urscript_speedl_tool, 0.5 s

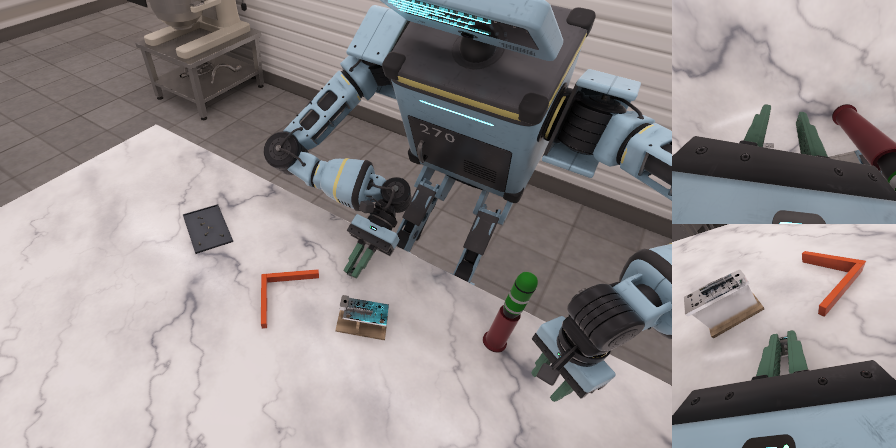R 45 778 617, -51 50 -70, -81 -1 58, 11. L 379 721 326, -1 100 0, -39 0 92, 37. Base. Camera 798, 1 71 70, 100 -1 0

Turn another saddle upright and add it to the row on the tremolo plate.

speedl(in_tool([-0.001, 0.000, 0.001, 0.00, 0.00, 0.00]), a=5) # right
rq_move(255) # right
speedl(in_tool([-0.204, -0.018, 0.066, 0.00, 0.00, -0.31]), a=5) # left
rq_move(170) # left
set_base([0.000, 0.000, 0.000])
